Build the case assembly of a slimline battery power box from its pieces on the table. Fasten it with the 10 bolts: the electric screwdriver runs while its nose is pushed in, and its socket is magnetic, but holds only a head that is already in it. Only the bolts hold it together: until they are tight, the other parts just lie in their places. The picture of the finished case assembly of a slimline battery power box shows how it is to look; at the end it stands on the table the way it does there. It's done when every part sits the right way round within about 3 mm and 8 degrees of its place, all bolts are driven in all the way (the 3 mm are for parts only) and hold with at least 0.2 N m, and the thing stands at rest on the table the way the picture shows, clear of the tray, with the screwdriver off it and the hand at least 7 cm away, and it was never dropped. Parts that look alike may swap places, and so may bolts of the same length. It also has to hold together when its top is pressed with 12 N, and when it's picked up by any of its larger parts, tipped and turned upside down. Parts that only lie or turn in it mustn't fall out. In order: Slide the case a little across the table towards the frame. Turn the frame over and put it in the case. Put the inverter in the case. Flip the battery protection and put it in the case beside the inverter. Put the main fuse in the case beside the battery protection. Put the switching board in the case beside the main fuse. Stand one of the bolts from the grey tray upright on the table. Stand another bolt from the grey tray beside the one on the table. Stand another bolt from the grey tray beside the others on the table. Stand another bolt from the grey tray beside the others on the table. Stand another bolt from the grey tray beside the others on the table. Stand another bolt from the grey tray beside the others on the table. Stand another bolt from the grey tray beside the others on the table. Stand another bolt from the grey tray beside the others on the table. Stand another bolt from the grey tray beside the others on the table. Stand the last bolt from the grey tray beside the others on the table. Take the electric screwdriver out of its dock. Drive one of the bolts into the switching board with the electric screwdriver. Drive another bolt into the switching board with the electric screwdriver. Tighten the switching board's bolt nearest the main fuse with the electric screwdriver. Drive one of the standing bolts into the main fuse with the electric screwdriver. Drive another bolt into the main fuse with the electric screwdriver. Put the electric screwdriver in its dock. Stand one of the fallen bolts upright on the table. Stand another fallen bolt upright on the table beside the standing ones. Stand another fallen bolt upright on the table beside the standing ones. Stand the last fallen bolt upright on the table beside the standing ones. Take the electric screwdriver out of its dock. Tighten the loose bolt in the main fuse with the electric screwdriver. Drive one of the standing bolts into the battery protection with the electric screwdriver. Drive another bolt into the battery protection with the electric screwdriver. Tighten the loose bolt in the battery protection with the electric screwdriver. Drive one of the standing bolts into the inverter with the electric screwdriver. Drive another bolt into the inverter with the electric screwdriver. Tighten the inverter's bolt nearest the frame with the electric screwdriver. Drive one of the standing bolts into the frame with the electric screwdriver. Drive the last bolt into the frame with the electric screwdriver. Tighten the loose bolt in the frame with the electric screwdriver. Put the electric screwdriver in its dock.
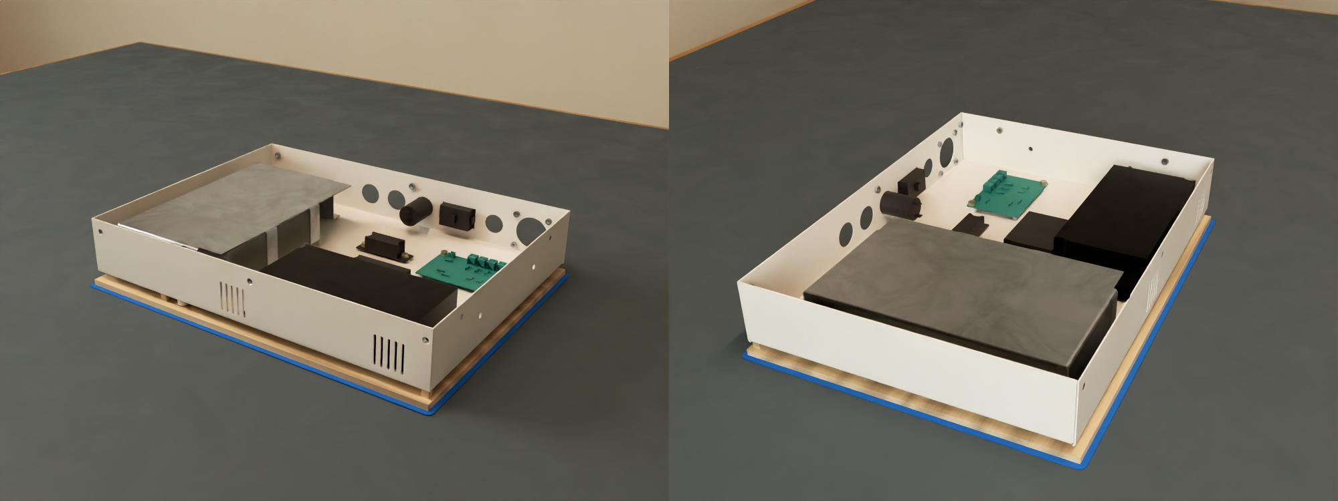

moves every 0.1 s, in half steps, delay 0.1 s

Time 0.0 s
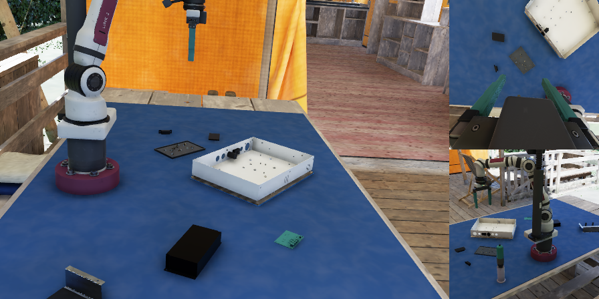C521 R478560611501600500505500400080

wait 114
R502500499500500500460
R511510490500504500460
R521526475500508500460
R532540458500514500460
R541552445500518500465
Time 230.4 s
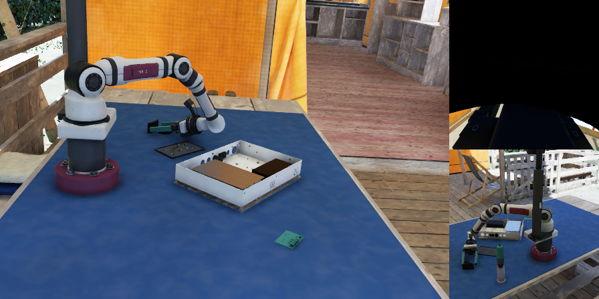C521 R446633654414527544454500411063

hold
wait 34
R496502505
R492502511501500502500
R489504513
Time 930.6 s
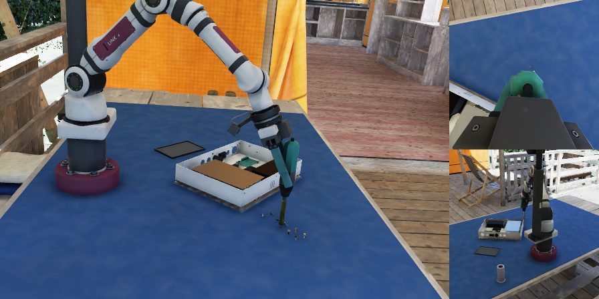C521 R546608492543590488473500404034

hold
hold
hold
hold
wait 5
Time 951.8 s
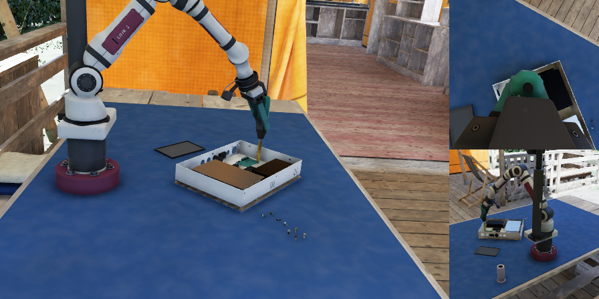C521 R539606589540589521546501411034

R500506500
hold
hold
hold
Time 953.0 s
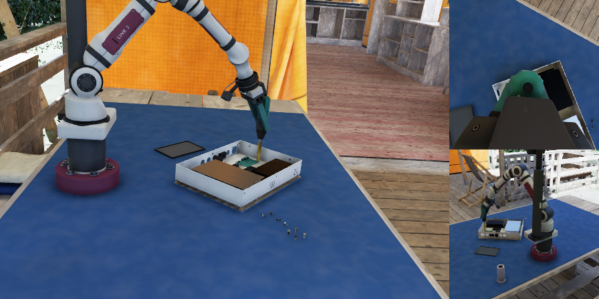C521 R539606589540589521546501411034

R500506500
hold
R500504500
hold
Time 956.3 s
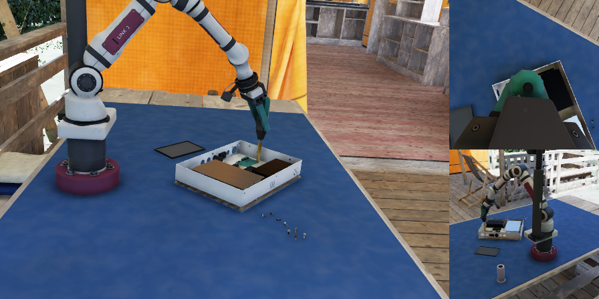C521 R539607589540589521546500411034

hold
hold
hold
hold
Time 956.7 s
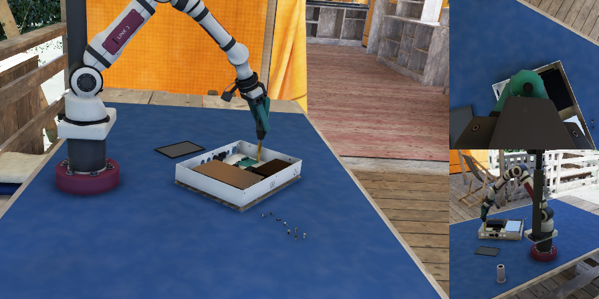C521 R539607589540589521546500411034

hold
R500502500
R500500500
R500498500
R499498498
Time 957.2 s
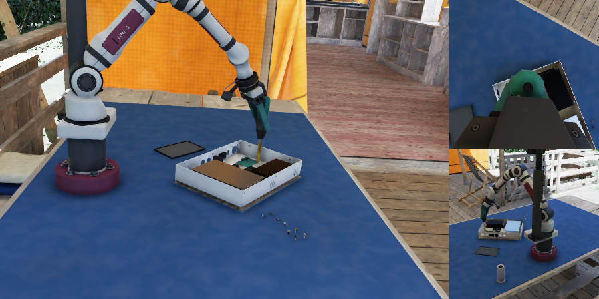C521 R539606589540589521546500411034

R499498498
R500496500
R500494500
R500490500
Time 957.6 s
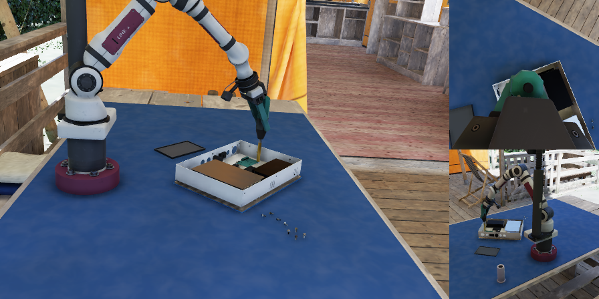C521 R539606589540589521546501411034

R500486500
R500482500
R497484499
R499484498
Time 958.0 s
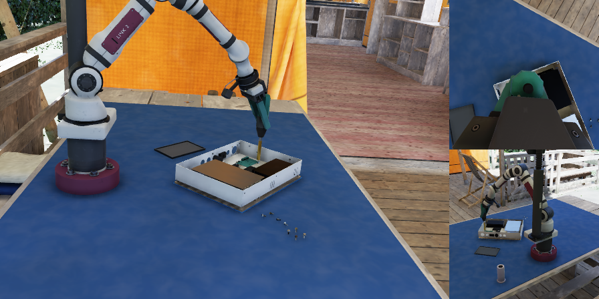C521 R539604589540589521546500411034

R500486500
R500490500
R500492500
hold
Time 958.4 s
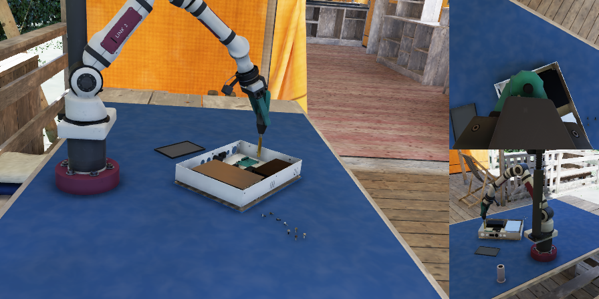C521 R539601588540589521546500411034

hold
hold
hold
hold
R500498500
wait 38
R500494500
R498490501498498501500
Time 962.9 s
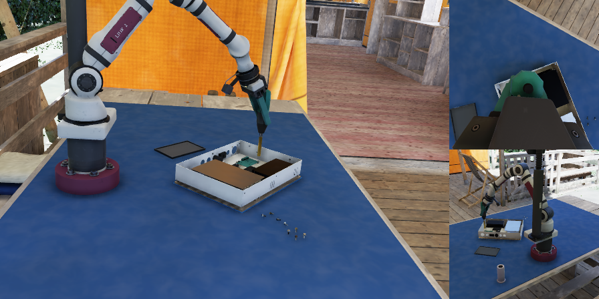C521 R539601588540589521546500411034

R496486500498490501500
R492486502496480502500
R488492502496470505500
R482496500496460505500
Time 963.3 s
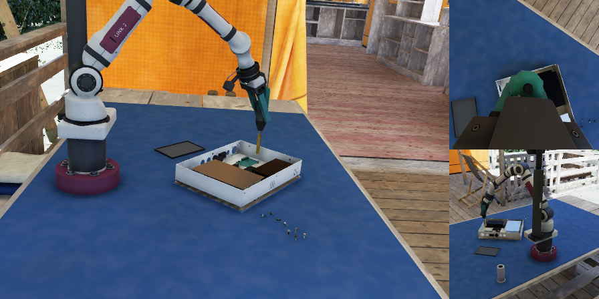C521 R538599589536590523555499417034

R478496500496454505500
R476496501497450504500
R474496498500448504500
R472496494500448504500
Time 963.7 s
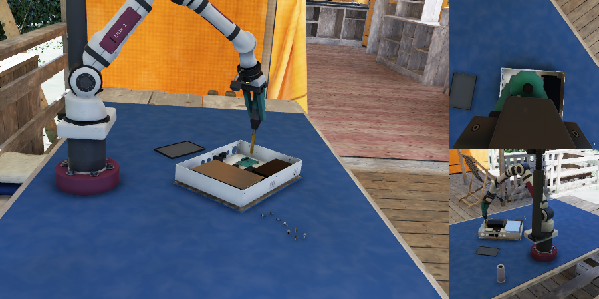C521 R533599589523592531581500441034

R470496491501448502500
R469496489503450501500
R468494487504450500500
R468496487506450499500
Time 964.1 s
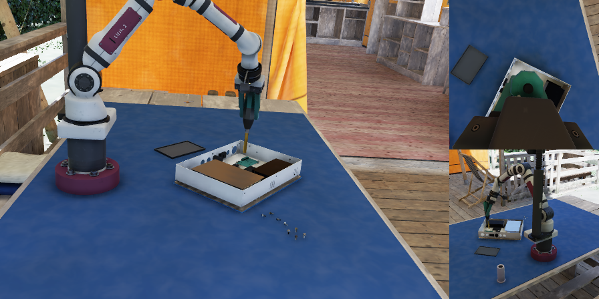C521 R527598587508592539597502477034

R472500485508456498500
R477504487506464499500
R487512493504480500500
R495518496
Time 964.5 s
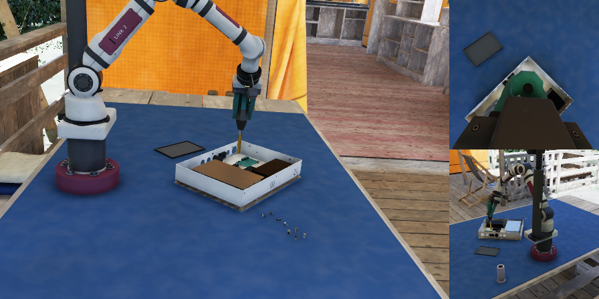C521 R521598585496590544600501507034

R499512498
hold
hold
hold
hold
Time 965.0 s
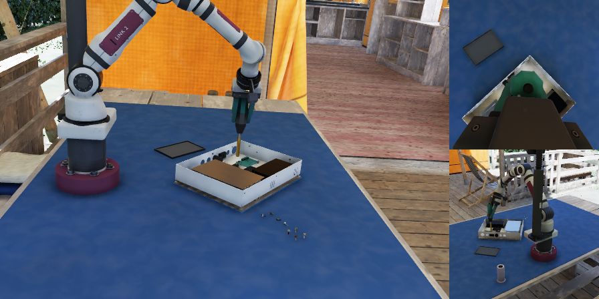C521 R521601585495589545600501507034

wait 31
R501504497
R501512497
R500516500
R500514500
R500508500
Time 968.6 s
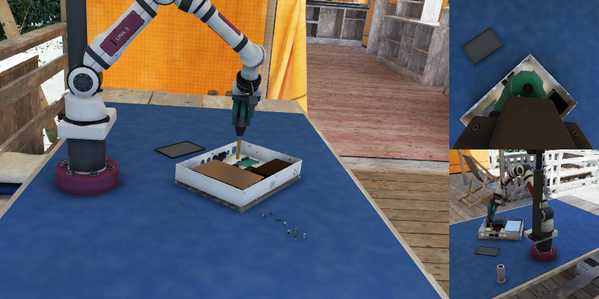C521 R521603585495589545600501508034

R500504500
R500502500
hold
R500502500
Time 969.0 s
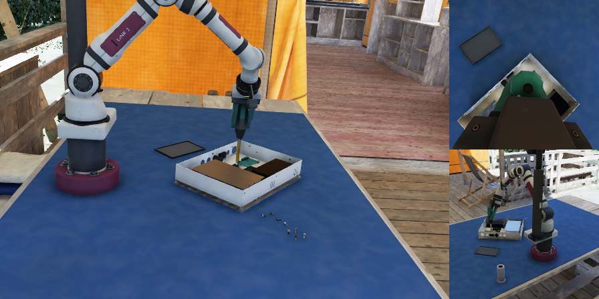C521 R521605585495589545600501507034

R500504500
hold
hold
hold
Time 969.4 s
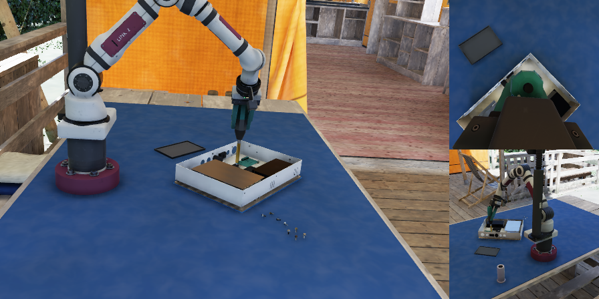C521 R521606585495589545600502507034

hold
hold
hold
hold
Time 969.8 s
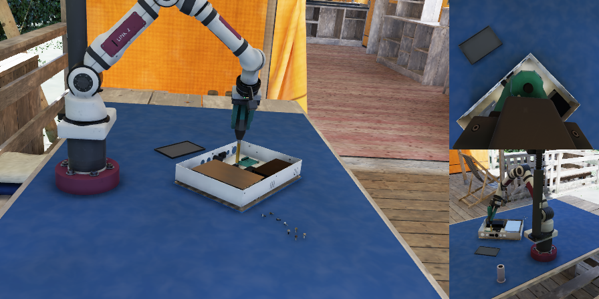C521 R521606585495589545600502507034

hold
hold
R500500500
R500504500
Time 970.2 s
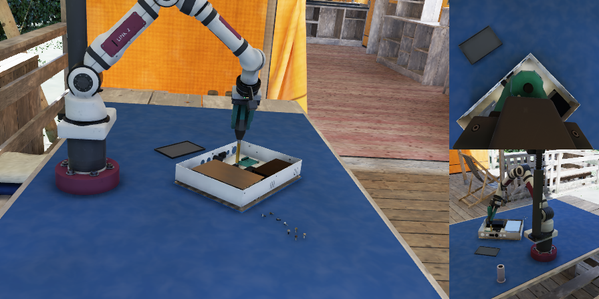C521 R521606585495589545600502507034

R500506500
R500506500
R500506500
hold
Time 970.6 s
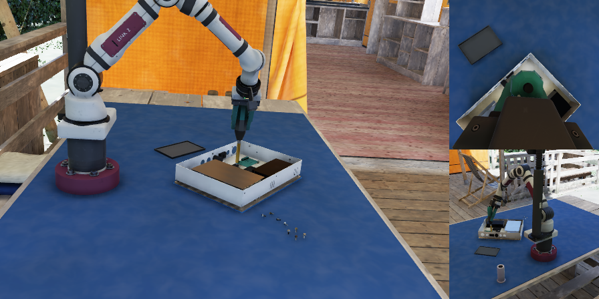C521 R521606585495589545600501507034

hold
hold
hold
hold
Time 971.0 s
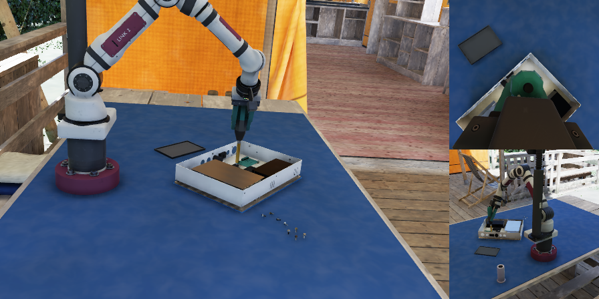C521 R521607585495589545600501507034

hold
hold
hold
hold
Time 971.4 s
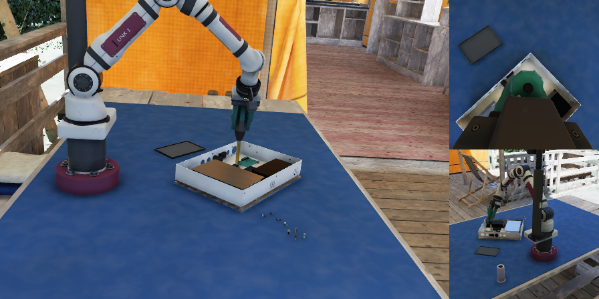C521 R521607585495589545600501508034

hold
hold
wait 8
R500502500
R500498500
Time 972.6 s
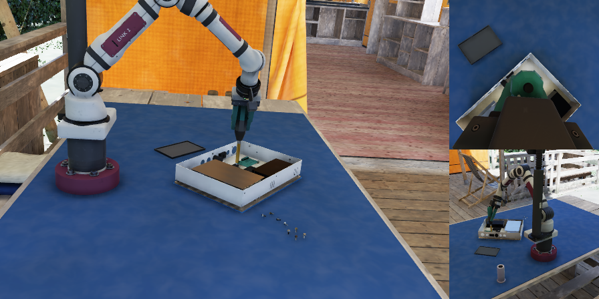C521 R521607585495589545600501507034

R500496500
R500498500
R500496500
R500494500
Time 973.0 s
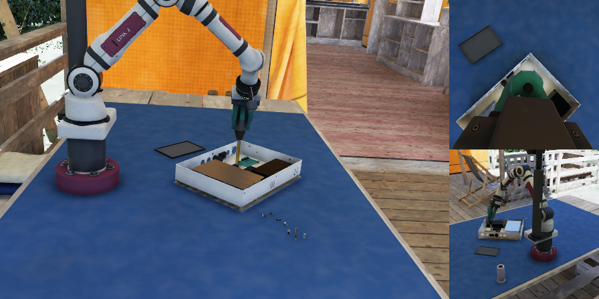C521 R521606585495589545600501508034

R500490500
R500486500
R501484497500500500500
R501486497
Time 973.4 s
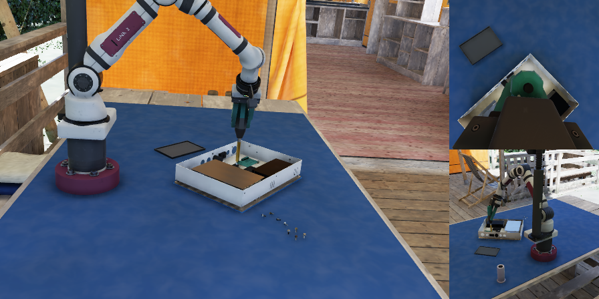C521 R521604585496589545600501507034

R500486500
R501486502
R501490502
R500494500
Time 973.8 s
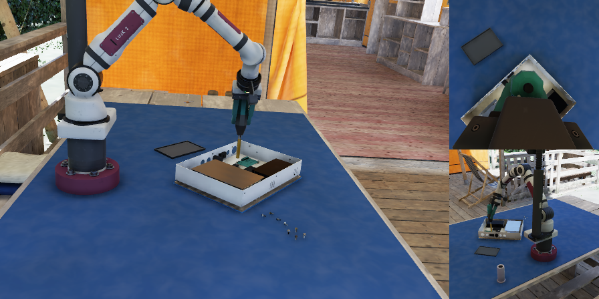C521 R521602585496589544600501507034

hold
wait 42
R500496500
R500494500
R502490499
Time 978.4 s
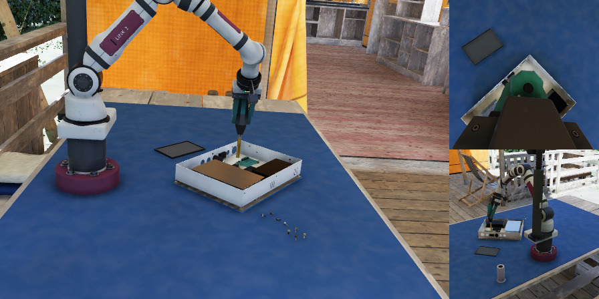C521 R521601585496589544600501507034

R507474492498506501500
R513456482496512502500
R523452458495526503500
R538456435492542502500
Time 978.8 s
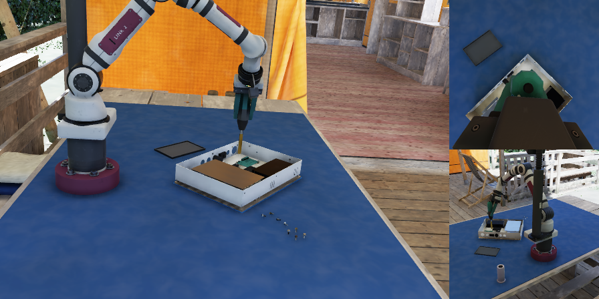C521 R523595581498590543600502500034

R550468418490550503500
R552480410490554503500
R549488404492556502500
R548492403492558502500
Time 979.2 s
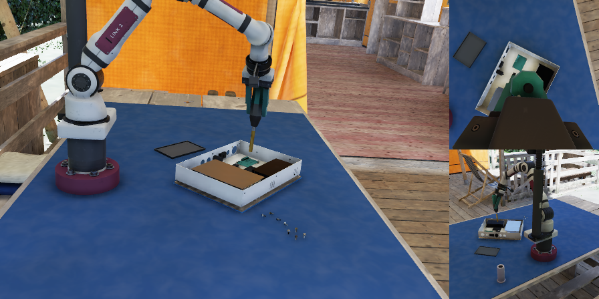C521 R533589563511593535593503463034

R545496400494558501500
R541500397495556498500
R538502396494556497500
R533502395495558496500
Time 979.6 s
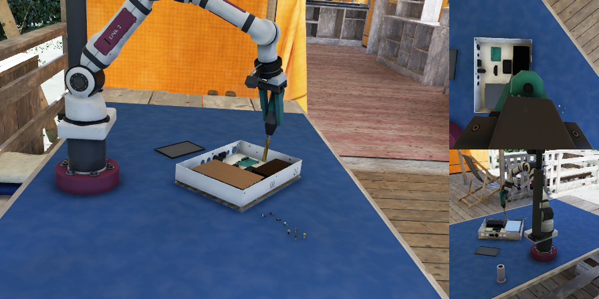C521 R543588541524594524569501427034

R529504392497558495500
R528508389497558495500
R523508389499558494500
R518510387500556491500
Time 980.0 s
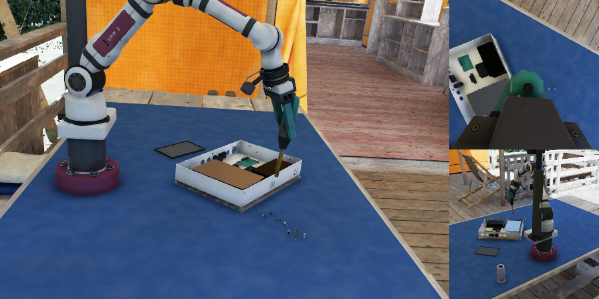C521 R548590520533594511537498407034

R511516388502556490500
R504524392502554490500
R500536410501546488500
R500548430500536491500
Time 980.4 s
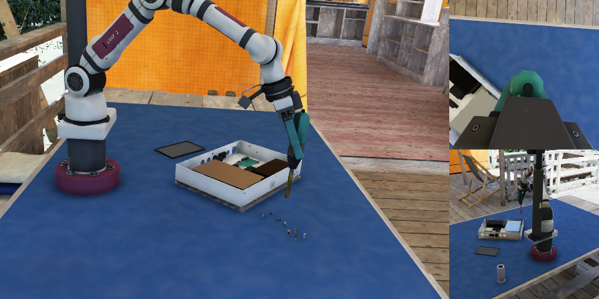C521 R550594496541591497496499400034

R498544458500524496500
R498532483
R500518496499502498500
hold
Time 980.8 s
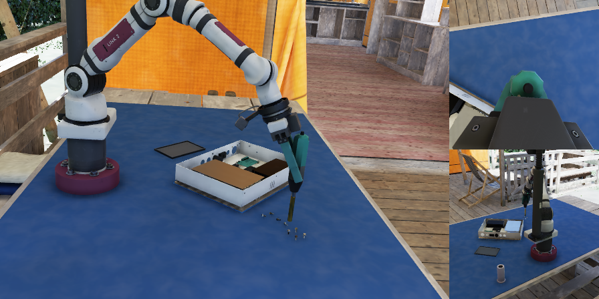C521 R550603487544589490478500403034

hold
hold
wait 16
R499502498
R499512498
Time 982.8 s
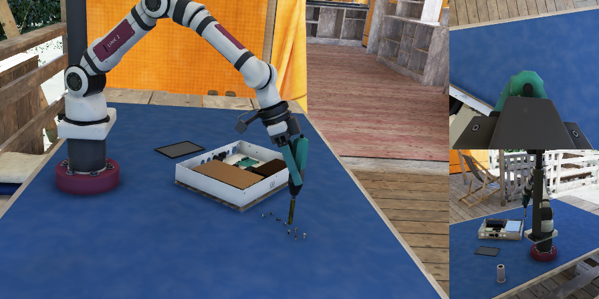C521 R550604487544589490478500403034

R499516498
R499514498
R499508498
hold
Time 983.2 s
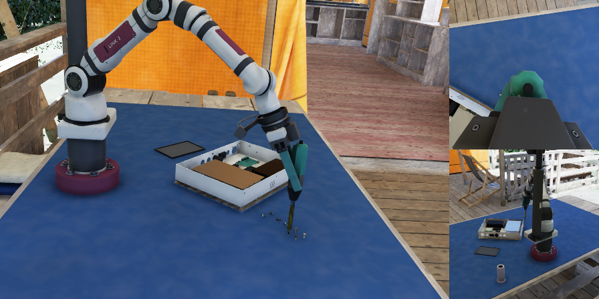C521 R550607486544589490478500403034

hold
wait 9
R500502500
hold
hold
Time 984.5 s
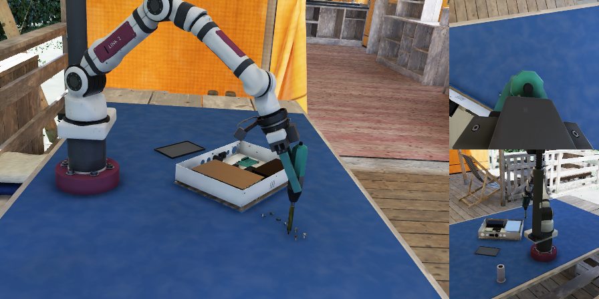C521 R550608486544589490478500403034

hold
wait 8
R500500500
hold
R498500501
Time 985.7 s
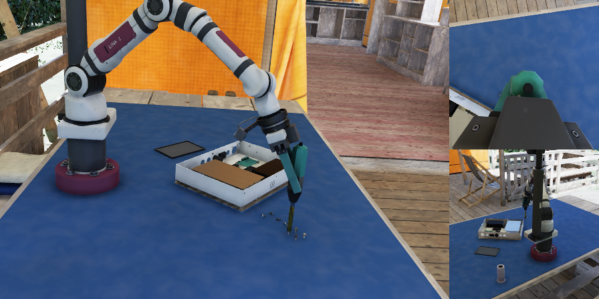C521 R550608486544589490478500403034

hold
hold
hold
hold
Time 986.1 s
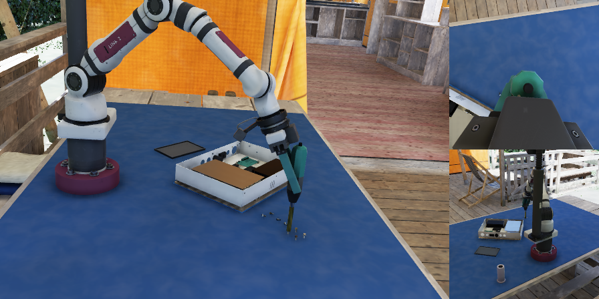C521 R550608486544589490478500403034

hold
hold
hold
hold
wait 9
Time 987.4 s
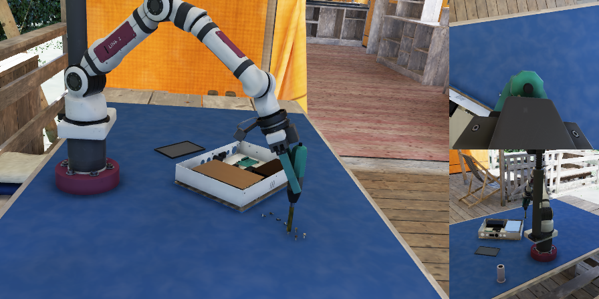C521 R550608486544589490478500403034

hold
hold
hold
hold
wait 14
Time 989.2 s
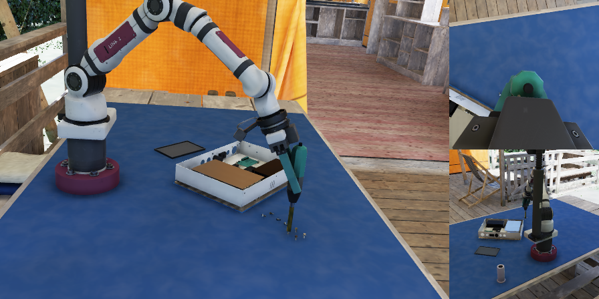C521 R550608486544589490478500403034

hold
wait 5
R500492500
R500488500
R500482500
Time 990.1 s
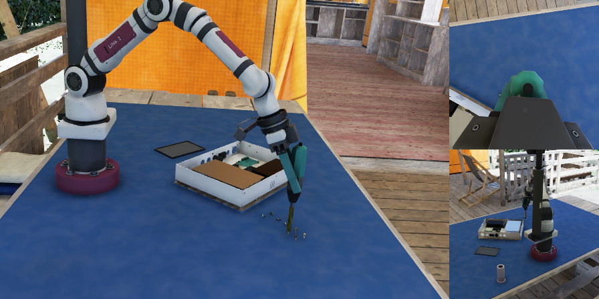C521 R550608486544589490478500403034

R499476503
R499460512500496500500
R499448528500490500500
R497446556498482501500
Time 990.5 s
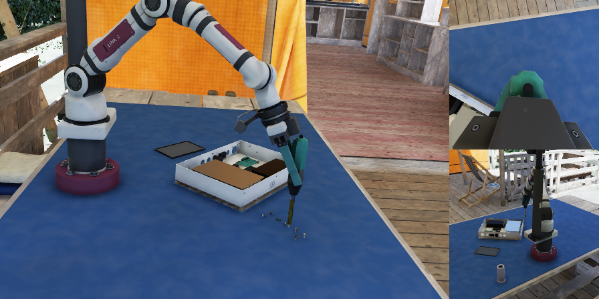C521 R550601488545589491480500402034

R496450583499472503500
R488456599501466502500
R480464605503464501500
R476472610501462502500
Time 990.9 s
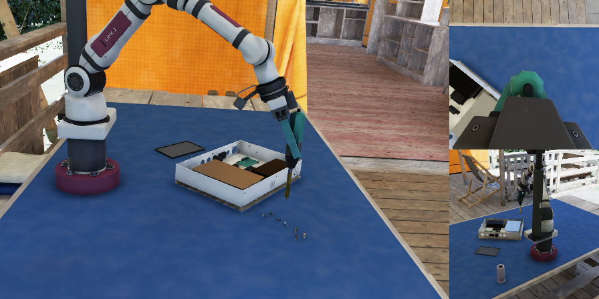C521 R549592503545589498497499400034

R471478610501460502500
R465484606503460501500
R459486603503460501500
R453490604501458502500
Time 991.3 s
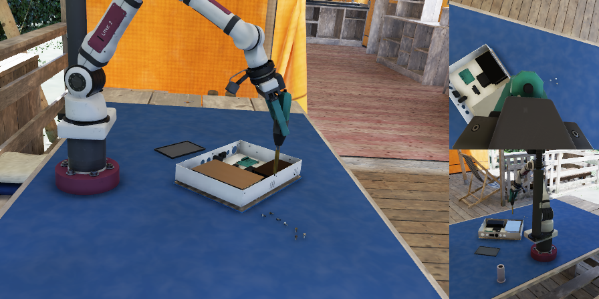C521 R543587526543590511525499403034

R446496605501458502500
R440502601503456501500
R436510594503456501500
R433522587503456501500
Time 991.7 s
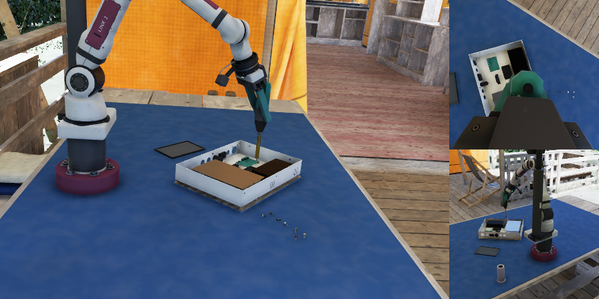C521 R532586549537590524554500416034

R433534575503458501500
R444550556501468502500
R460558539501478502500
R478548518500486500500
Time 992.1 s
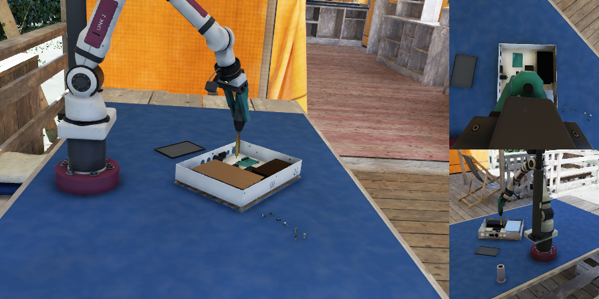C521 R519594565529589534576500435034

R491532505
R496516500
hold
hold
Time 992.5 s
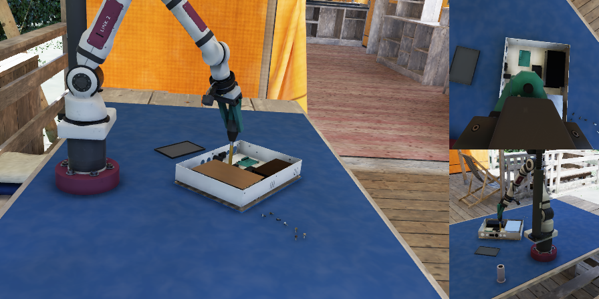C521 R516602568527589536580500440034

hold
hold
hold
hold
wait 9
